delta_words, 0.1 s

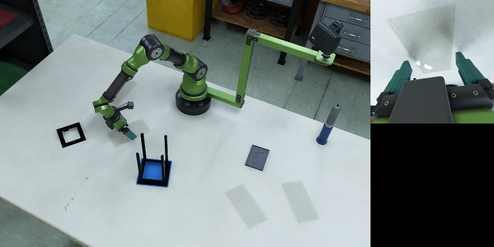R -238 1297 1076, 36 91 21, -51 0 86, 94. Camera 1326, 1 76 65, 100 -1 0

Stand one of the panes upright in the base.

R left 1 down 3
